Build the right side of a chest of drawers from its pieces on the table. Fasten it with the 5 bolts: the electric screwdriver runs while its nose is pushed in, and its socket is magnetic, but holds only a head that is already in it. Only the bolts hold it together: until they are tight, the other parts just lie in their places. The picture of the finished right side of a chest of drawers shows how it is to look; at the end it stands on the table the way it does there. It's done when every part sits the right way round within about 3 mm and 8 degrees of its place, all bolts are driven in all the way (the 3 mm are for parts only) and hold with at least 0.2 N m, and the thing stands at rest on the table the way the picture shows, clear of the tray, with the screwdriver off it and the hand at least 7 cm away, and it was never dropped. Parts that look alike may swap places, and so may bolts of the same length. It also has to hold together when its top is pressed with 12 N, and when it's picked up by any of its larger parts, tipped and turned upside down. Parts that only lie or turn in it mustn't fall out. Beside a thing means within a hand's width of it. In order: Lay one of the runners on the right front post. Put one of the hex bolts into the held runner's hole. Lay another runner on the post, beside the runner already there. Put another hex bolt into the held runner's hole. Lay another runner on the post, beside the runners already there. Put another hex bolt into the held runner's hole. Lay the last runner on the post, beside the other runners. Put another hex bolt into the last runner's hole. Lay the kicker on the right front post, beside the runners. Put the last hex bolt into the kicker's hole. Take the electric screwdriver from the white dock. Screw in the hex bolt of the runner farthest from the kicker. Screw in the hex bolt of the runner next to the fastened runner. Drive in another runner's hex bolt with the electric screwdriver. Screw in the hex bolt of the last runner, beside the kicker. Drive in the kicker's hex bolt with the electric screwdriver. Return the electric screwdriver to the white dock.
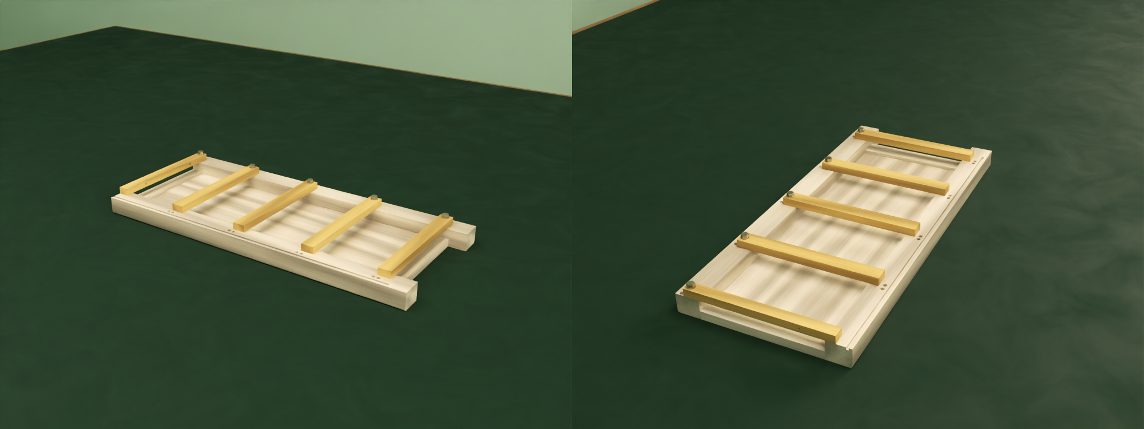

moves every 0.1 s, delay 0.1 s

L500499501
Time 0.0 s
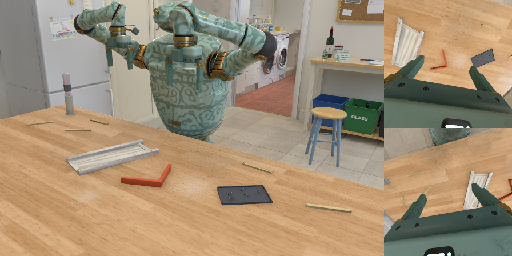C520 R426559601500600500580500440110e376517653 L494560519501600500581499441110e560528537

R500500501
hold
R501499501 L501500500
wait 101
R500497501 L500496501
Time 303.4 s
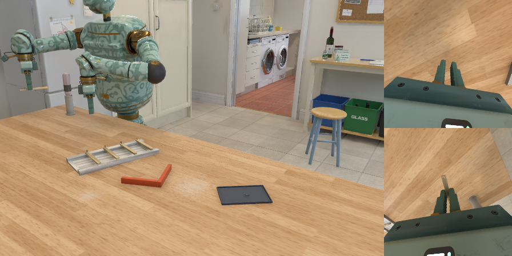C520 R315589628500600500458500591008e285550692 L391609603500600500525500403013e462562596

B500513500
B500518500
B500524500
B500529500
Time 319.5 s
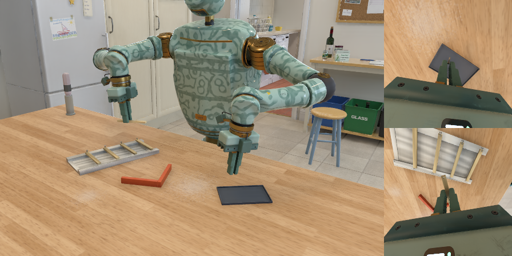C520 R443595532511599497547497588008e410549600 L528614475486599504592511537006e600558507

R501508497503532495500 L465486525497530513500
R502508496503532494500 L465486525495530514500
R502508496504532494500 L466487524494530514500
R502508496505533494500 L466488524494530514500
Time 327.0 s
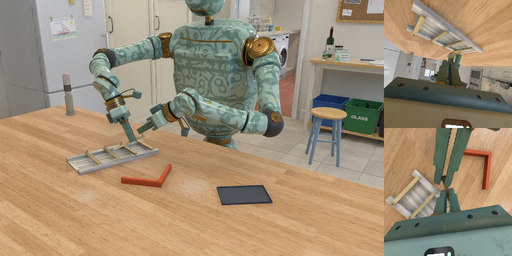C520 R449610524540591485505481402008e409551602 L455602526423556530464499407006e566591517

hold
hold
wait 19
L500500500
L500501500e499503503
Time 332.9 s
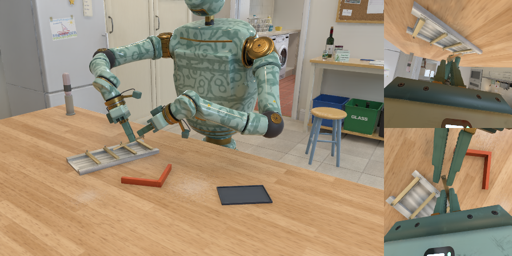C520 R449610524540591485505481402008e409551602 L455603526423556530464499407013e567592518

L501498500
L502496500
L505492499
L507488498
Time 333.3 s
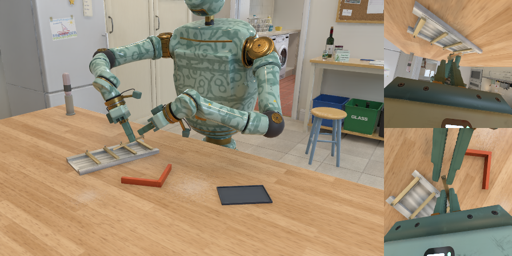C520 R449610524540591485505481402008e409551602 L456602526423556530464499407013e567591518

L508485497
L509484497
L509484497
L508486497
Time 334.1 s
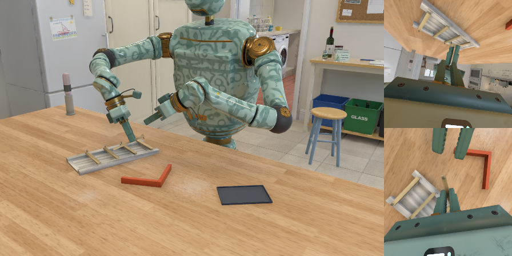C520 R449610524540591485505481402008e409551602 L462592524423556530464499407013e572586513

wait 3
L500499501
R500498500 L500498501
Re497502499 Le498505496
Le497508493
Re493507499 L500499500e497509491
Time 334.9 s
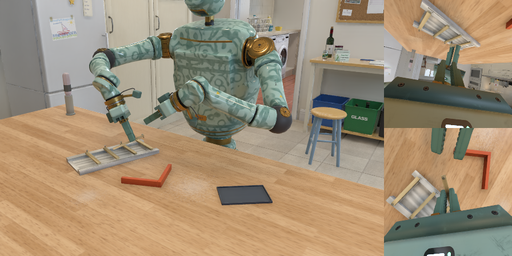C520 R449610524539591485505481402008e408551602 L462592524423556530464499407013e571587512

Re492507499 Le496509489
R501498501e491508498 Le495510488
Re491508498 Le495511488
Re492508497 Le494510488
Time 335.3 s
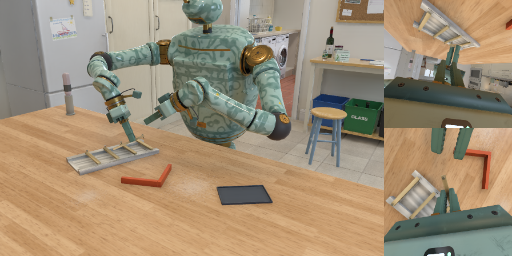C520 R449610524539591484505481402008e405554601 L462592524423556530464499407013e570591508

Re493509497 Le494509488
R500499501 Le494509489
R500500501 L500500500e495508491
hold
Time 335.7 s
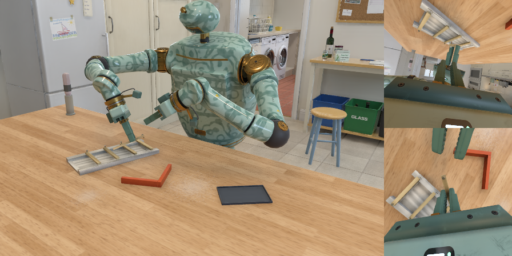C520 R449610524539591484505481402008e401558600 L462592524423556530464499407013e567595503

R501500500 L501500501e498504496
hold
hold
hold
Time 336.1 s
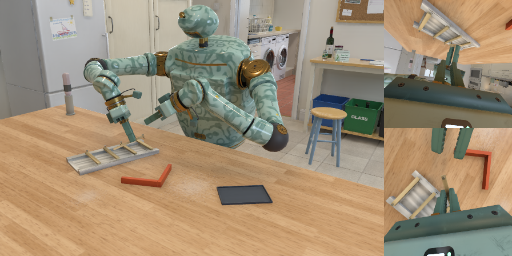C520 R449610524539591485505481402008e400560600 L462592524423556530464499407013e566597501

hold
hold
hold
hold
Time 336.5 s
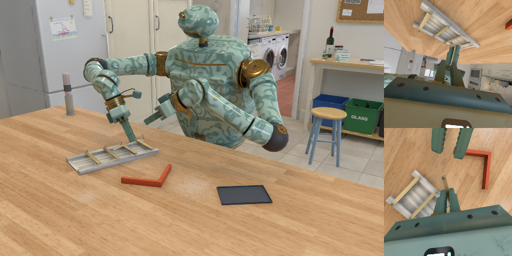C520 R449610524540591485505481402008e400560600 L462592524423556530464499407013e566597501

hold
R500500501500499500500
R498500500499497501500
R495499499498494502500
R490500498497490504500
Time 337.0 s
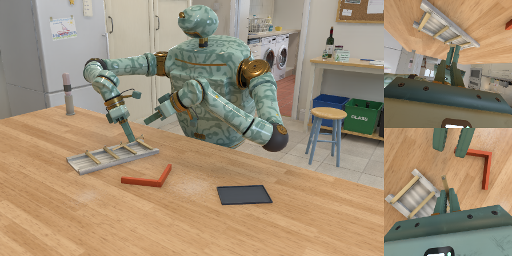C520 R448610524539591485509480402008e400560599 L462592524423556530464499407013e566597501

R486501497495485506500
R480501496493479508500
R476501496493474509500
R474502496493471509500
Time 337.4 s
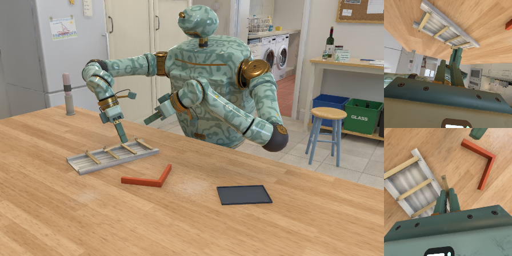C520 R441611522534593487537474411008e401561599 L462592524423556530464499407013e566597501

R473502496493471510500
R473503495493470510500
R473504495494469510500
R473504496495469509500
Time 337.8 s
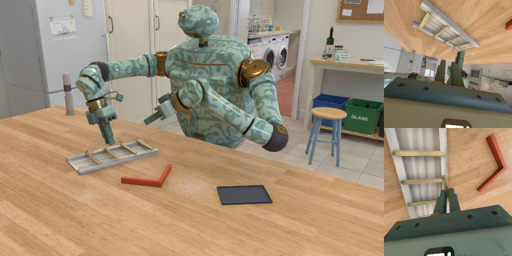C520 R428612520525596492576475441008e402563596 L462592524423556530464499407013e566597501

R472503497495469509500
R472504497495469509500
R473506496496469508500
R473507495498469508500
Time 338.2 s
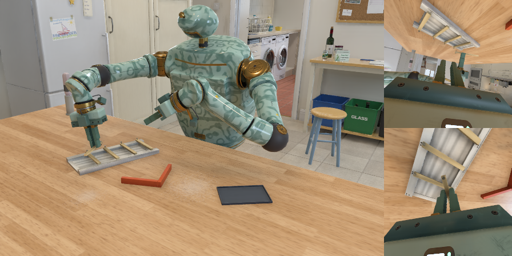C520 R416614519516599495597483485008e404566594 L462592524423556530464499407013e566597501

R473507495498469508500
R474508496498469508500
R475508496499470508500
R478509496500474506500
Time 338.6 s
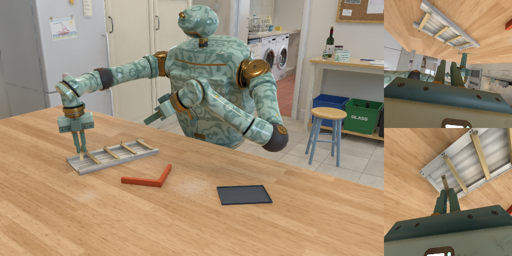C520 R404618517507600498594494533008e408568590 L462592524423556530464499407013e566597501

R482510496500479505500
R488510497500486504500
R492508498500491503500
R496505499499495502500
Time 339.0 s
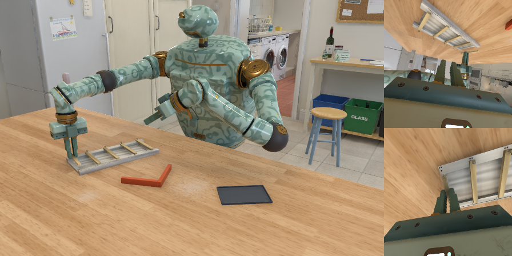C520 R397623515501600500582499558008e412570586 L462592524423556530464499407013e566597501

R500503500
hold
hold
hold
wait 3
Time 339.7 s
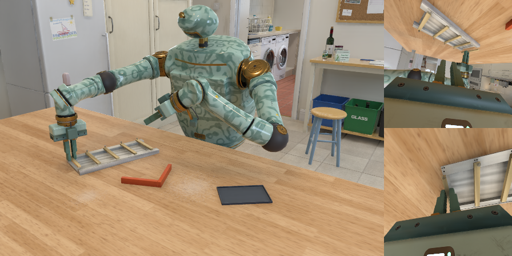C520 R396624515500600500580500560008e412571586 L462592524423556530464499407013e566597501

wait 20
R500500502
R499501503501500500500
R499502505
R500503505501500500500
R500503503501500501500
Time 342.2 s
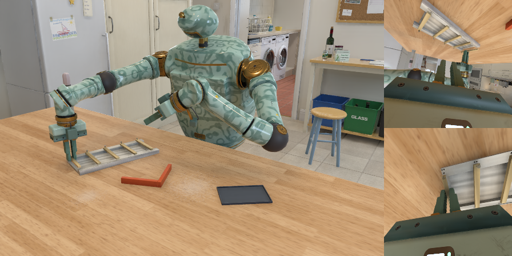C520 R396625516500600500580500560008e411571586 L462592524423556530464499407013e566597501

R500503501
hold
R500501500
R500501500
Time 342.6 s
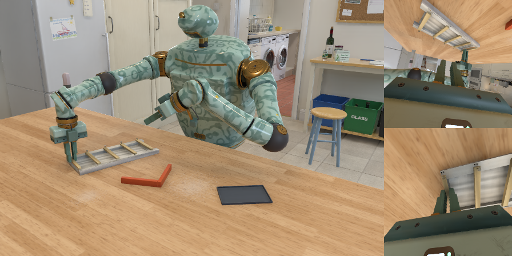C520 R395626517499600501580500560008e411572587 L462592524423556530464499407013e566597501

hold
R500501500
hold
R500501501
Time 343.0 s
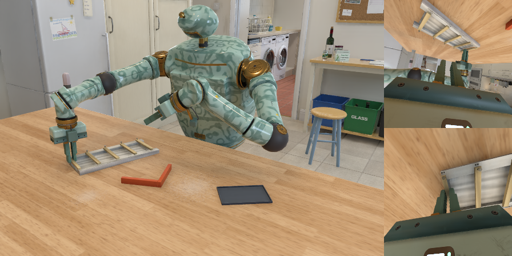C520 R395627517500600501580500560008e411572587 L462592524423556530464499407013e566597501

hold
hold
R501500501
hold
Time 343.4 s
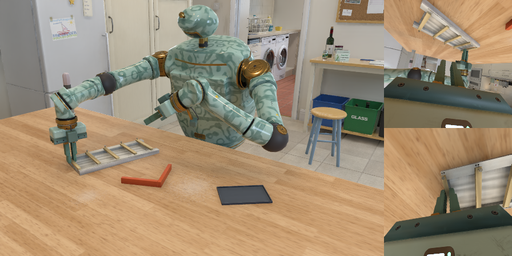C520 R395627517500600501580500560008e411573587 L462592524423556530464499407013e566597501

hold
R501500500
hold
R500501500
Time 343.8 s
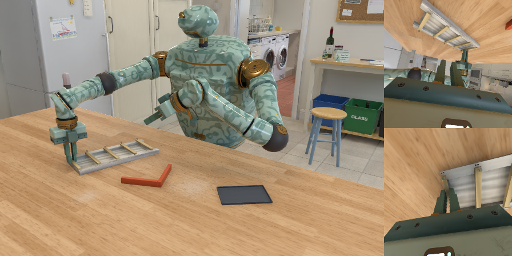C520 R395627517500600501580500560008e411573587 L462592524423556530464499407013e566597501

R500501500500500499500
R500501500
R500502500499500500500
hold
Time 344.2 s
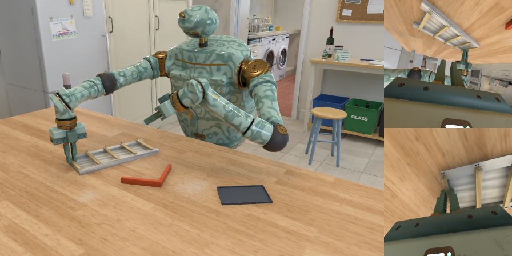C520 R395627517500600501580499560008e412573586 L462592524423556530464499407013e566597501

hold
hold
hold
hold
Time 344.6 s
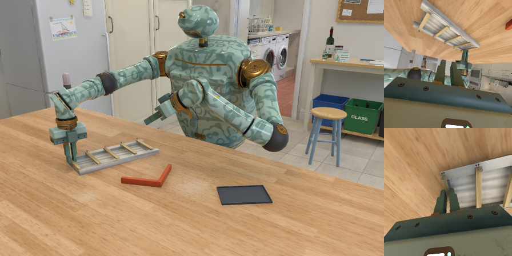C520 R395627517500600501580500560008e411573587 L462592524423556530464499407013e566597501

hold
hold
hold
hold
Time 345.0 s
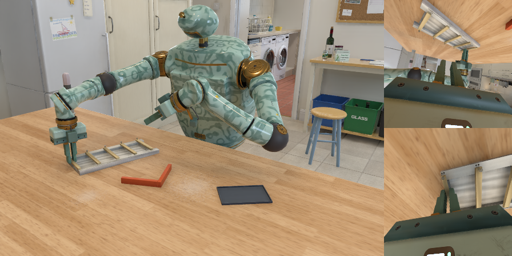C520 R395627517500600501580500560008e411573587 L462592524423556530464499407013e566597501

hold
hold
hold
hold
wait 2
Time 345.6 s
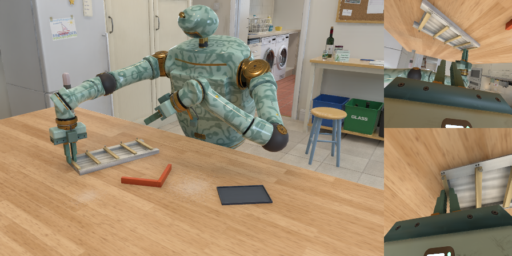C520 R395627517500600501580500560008e411573587 L462592524423556530464499407013e566597501

hold
hold
hold
hold
hold
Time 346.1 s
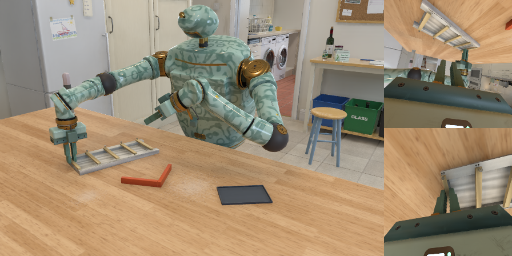C520 R395627517500600501580500560008e411573587 L462592524423556530464499407013e566597501

hold
hold
hold
hold
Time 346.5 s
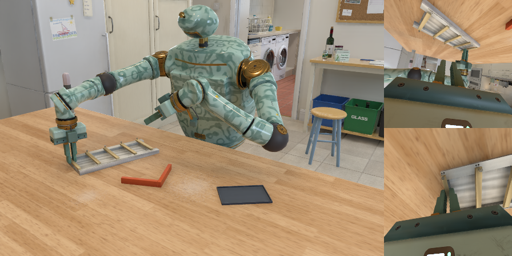C520 R395627517500600501580500560008e411573587 L462592524423556530464499407013e566597501

hold
hold
hold
hold
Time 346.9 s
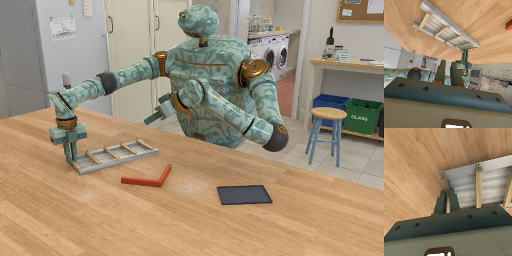C520 R395627517500600501580500560008e411573587 L462592524423556530464499407013e566597501

hold
hold
hold
hold
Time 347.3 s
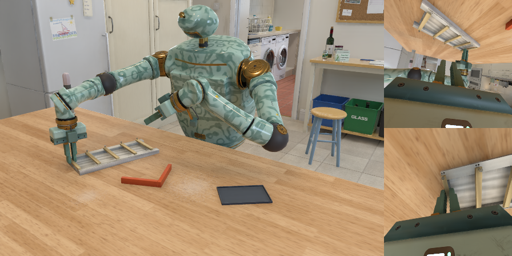C520 R395627517500600501580500560008e411573587 L462592524423556530464499407013e566597501

hold
hold
hold
hold
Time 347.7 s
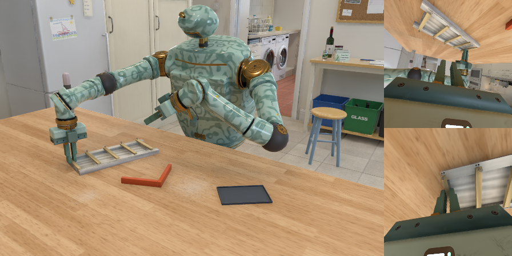C520 R395627517500600501580500560008e411573587 L462592524423556530464499407013e566597501

hold
hold
hold
hold
hold
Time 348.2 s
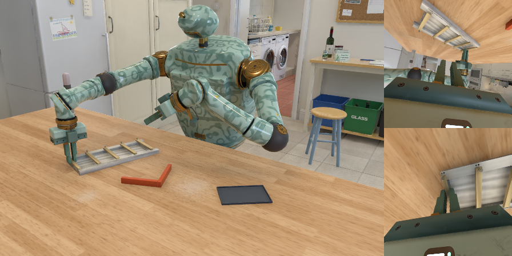C520 R395627517500600501580500560008e411573587 L462592524423556530464499407013e566597501

hold
hold
hold
hold
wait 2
